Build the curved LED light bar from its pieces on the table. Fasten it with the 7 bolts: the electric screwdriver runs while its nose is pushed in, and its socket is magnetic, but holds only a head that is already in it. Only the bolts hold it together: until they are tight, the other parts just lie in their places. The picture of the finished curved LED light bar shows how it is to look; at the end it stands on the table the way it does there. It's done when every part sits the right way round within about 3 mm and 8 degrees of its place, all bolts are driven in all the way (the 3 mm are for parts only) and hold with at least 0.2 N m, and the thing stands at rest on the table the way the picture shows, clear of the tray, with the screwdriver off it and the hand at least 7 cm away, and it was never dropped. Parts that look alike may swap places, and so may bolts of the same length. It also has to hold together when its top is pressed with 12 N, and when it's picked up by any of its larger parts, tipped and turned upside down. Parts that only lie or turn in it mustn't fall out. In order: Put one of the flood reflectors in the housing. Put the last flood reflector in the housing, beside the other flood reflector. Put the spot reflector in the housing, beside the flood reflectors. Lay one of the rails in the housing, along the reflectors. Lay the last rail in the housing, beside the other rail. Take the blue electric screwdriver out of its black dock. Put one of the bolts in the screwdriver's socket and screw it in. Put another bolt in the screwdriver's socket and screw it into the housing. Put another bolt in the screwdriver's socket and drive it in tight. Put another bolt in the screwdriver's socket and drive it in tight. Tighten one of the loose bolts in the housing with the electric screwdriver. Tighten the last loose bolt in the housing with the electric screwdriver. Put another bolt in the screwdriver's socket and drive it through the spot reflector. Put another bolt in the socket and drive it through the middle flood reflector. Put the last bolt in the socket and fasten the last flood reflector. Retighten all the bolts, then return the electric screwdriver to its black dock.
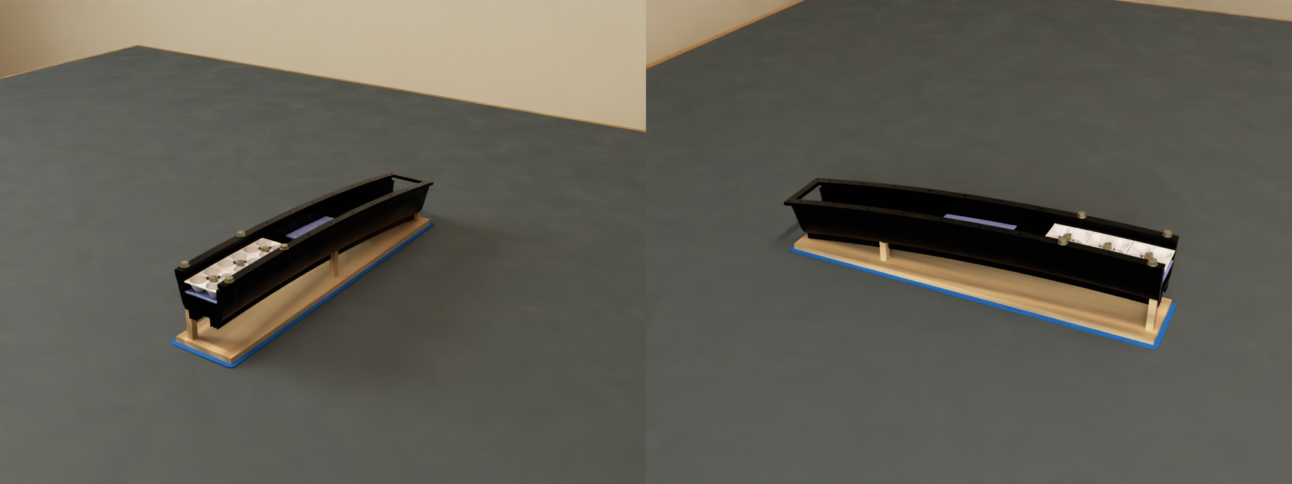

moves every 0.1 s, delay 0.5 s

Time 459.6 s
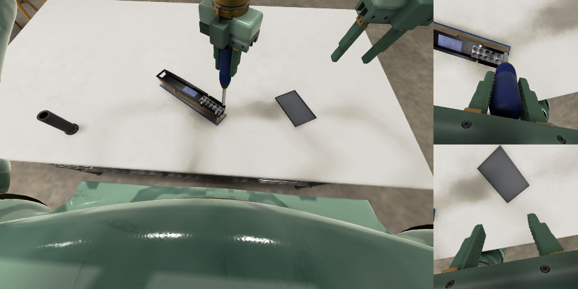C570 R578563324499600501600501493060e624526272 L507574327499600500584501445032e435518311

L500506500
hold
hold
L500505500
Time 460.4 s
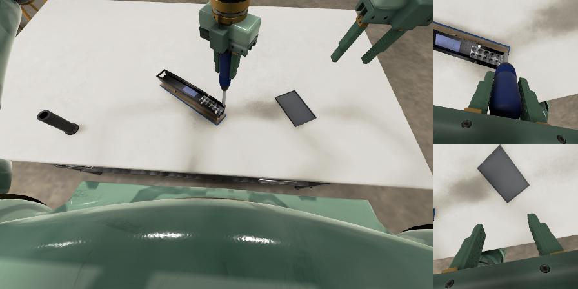C570 R578563324499600501600501493060e624526272 L507576327500600499584500445032e435519311

hold
hold
hold
hold
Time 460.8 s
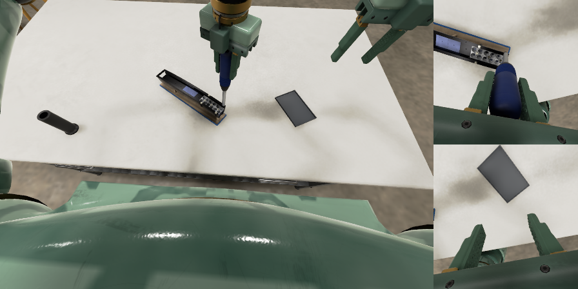C570 R578563324499600501600501493060e624526272 L507576327499600500584501445032e435519311

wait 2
L499501500
L499499500
L499498499
L499496498
L497493495
L494491491
L489491485
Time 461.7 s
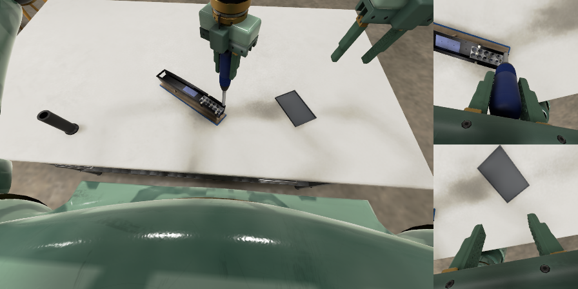C570 R578563324499600501600501493060e624526272 L507575327499600499584500445032e435519311

L488495484
L487498484
L489500486
L494500491
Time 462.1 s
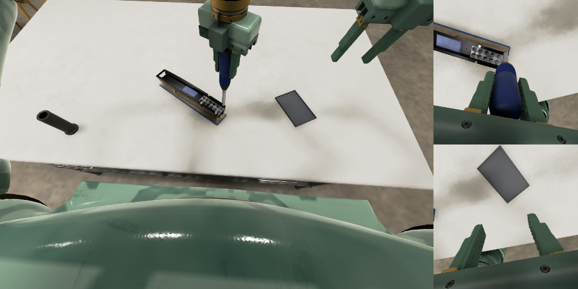C570 R578563324499600501600501493060e624525271 L506574325500600500584500445032e433517310

hold
hold
hold
hold
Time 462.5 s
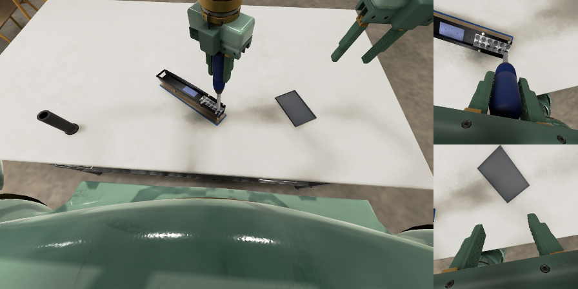C570 R578563324499600501600501493060e624526271 L501572319499600500584501445032e428515309

hold
hold
hold
hold
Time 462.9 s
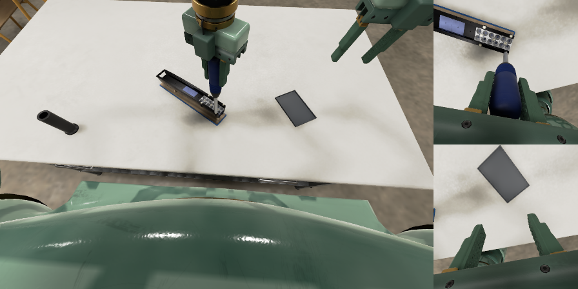C570 R578563324499600501600501493060e624526272 L500573318499600500584501445032e428515309

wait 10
L500499500
hold
L500501500
L499502500
L499503499
L499503499
L500503499
L500504500
L500505500
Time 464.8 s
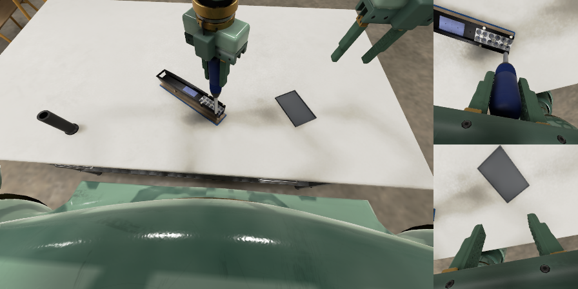C570 R578563324499600501600501493060e624526272 L500574318499600500584501445032e428515309

L500505500
L500506499
Le500507502
hold
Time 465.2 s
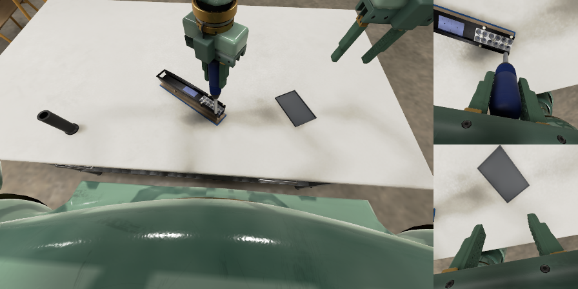C570 R578563324499600501600501493060e624526272 L500575318499600500584501445032e428516310

hold
hold
L499503499
hold
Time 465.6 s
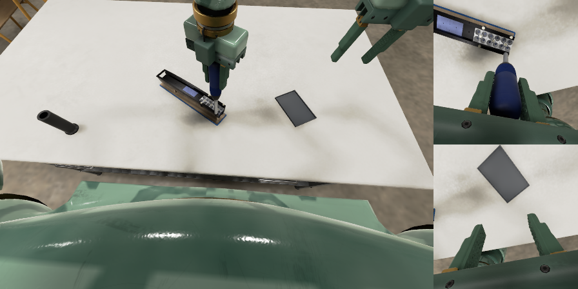C570 R578563324499600501600501493060e624525272 L500575318499600500584501446032e428517310

hold
hold
hold
hold
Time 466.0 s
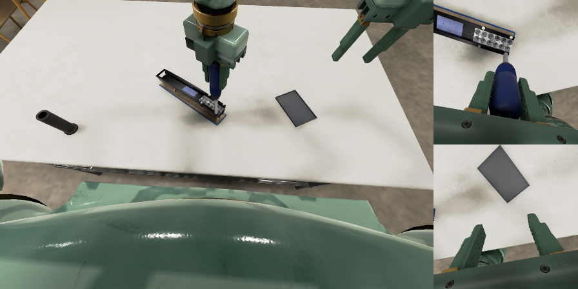C570 R578562324499600501600501493060e624525272 L500575318499600500584501445032e427517310

hold
hold
hold
hold
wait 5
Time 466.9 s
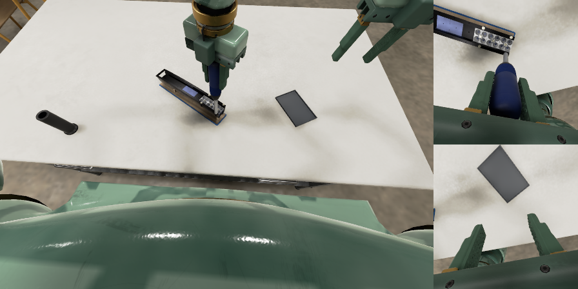C570 R578562324499600501600501493060e624525272 L500575318499600500584500445032e427517310

hold
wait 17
L499502500
L499501500
L499499500
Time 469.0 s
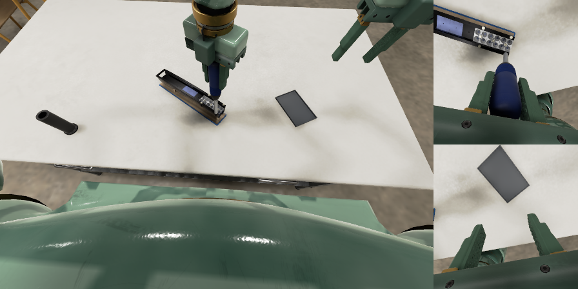C570 R578562324499600501600501493060e624525272 L500575318499600500584500445032e427517310

L499496500
L499494502
L498492506
L495490512
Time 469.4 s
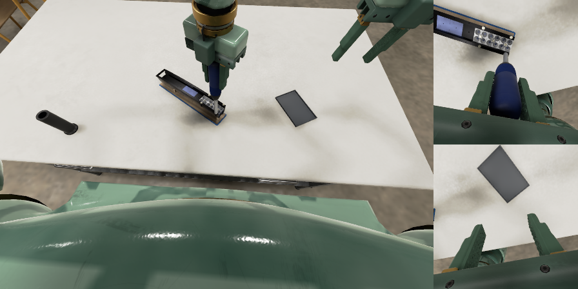C570 R578562324499600501600501493060e624525272 L500575318499600499584500445032e427517310

L492493516
L491498518
L492502517
L495503511
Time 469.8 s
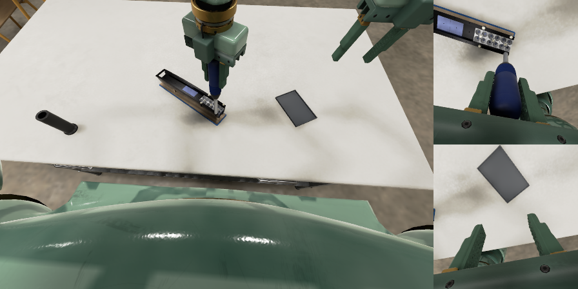C570 R578562324499600501600501493060e624525271 L500574318499600498584500445032e427516309

L497503506
L499502502
hold
hold
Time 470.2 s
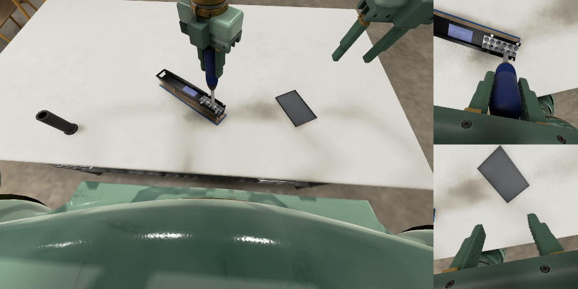C570 R578562324499600501600501493060e624525271 L496572326499600499584500445032e425517309

hold
hold
hold
hold
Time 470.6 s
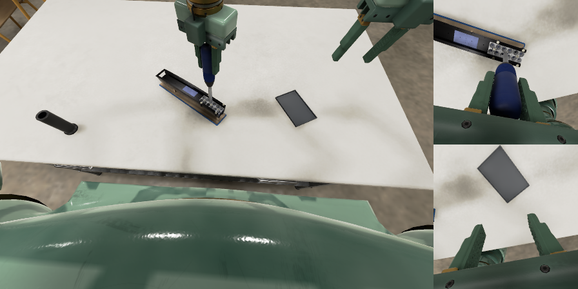C570 R578562324499600501600501493060e624525271 L496573328499600500584501445032e425518309

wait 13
L500499499
L500500499
L500501499
L500502499
L499503499
L499503499
L499503499
L500503500
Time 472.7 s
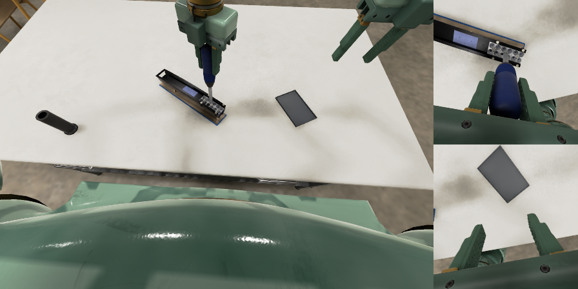C570 R578562324499600501600501493060e624525271 L496574328499600499584501445032e425518309

L500503500
L501505500
L500506500
L500506500
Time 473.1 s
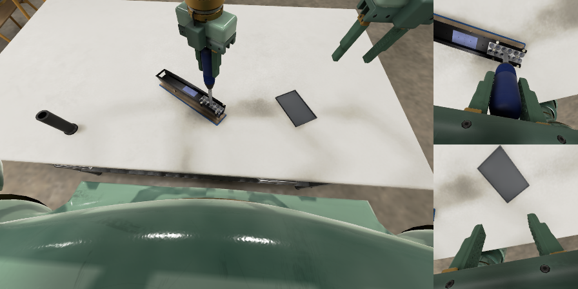C570 R578562324499600501600501493060e624525271 L496576328499600500584501445032e425519310

L500506499
hold
hold
hold
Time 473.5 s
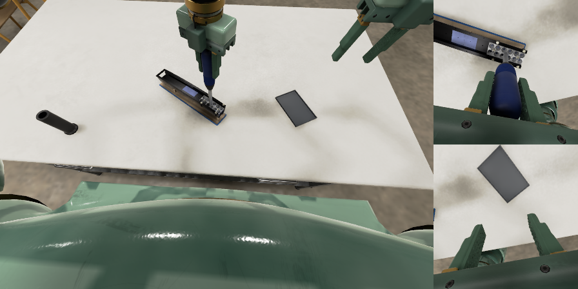C570 R578562324499600501600501493060e624525272 L496577328499600500584501445032e425520310

hold
hold
hold
hold
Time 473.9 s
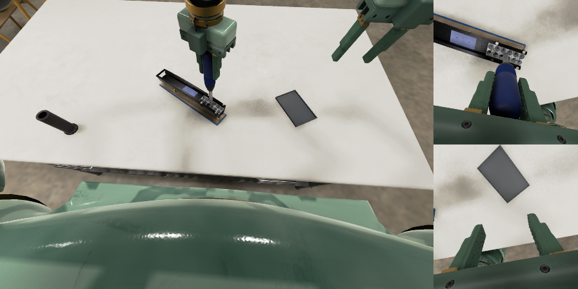C570 R578562324499600501600501493060e624525272 L496577328499600500584501445032e425520310

hold
hold
hold
hold
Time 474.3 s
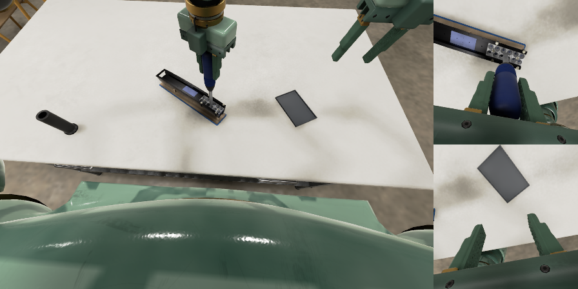C570 R578562324499600501600501493060e624525272 L496577328499600500584501445032e425520310

hold
L499502500
L499499500
L500497500
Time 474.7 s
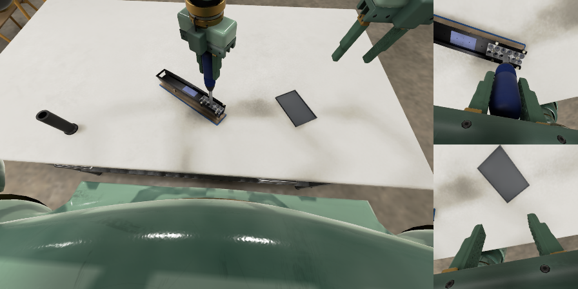C570 R578562324499600501600501493060e624525272 L496577328499600500584501445032e425520310

L499494501
L499490502
L498486507
L497487511
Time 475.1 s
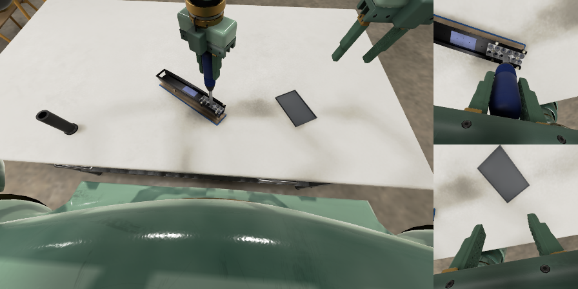C570 R578562324499600501600501493060e624525272 L496577328499600500584500445032e425520310

L496492516
L495496518
L496498513
L498499505
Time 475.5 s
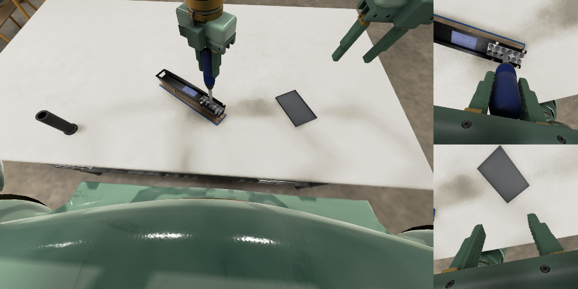C570 R578562324499600501600501493060e624525271 L495574329499600499584500445032e425518309

hold
hold
hold
hold
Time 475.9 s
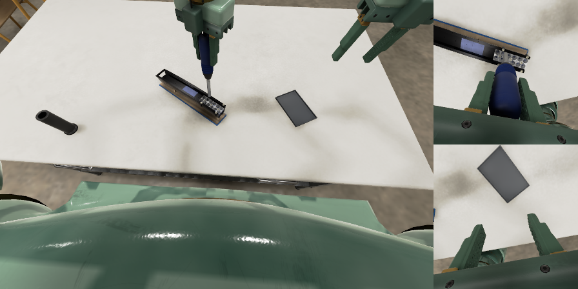C570 R578562324499600501600501493060e624525271 L494572336499600499584500445032e426518309

hold
L500498500
hold
hold
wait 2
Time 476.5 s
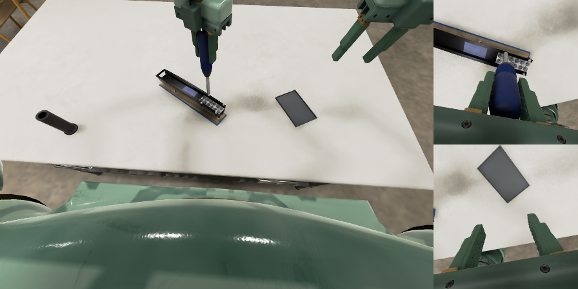C570 R578562324499600501600501493060e624525271 L494572336499600499584501445032e426518309

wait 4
L500499499
L500500499
L500501499
L500501499
L500502499
L500503499
L500504499
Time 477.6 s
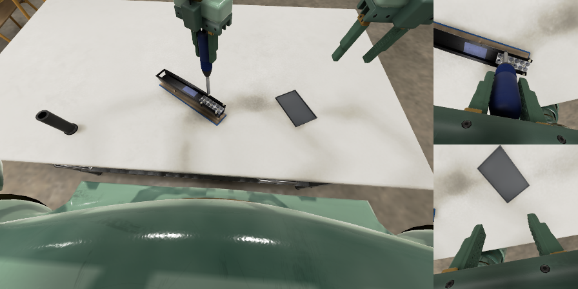C570 R578562324499600501600501493060e624525271 L494572336499600499584501445032e426518309

L500504499
L500503499
L500505499
hold
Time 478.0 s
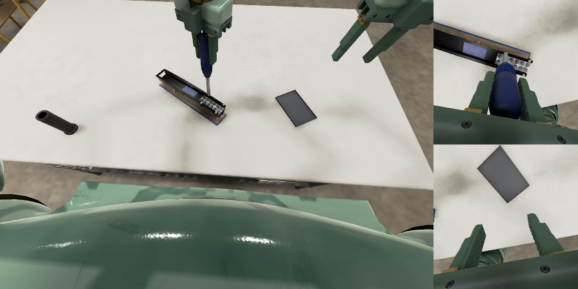C570 R578562324499600501600501493060e624525271 L494574336499600499584501445032e426519310

L499505500
hold
hold
hold
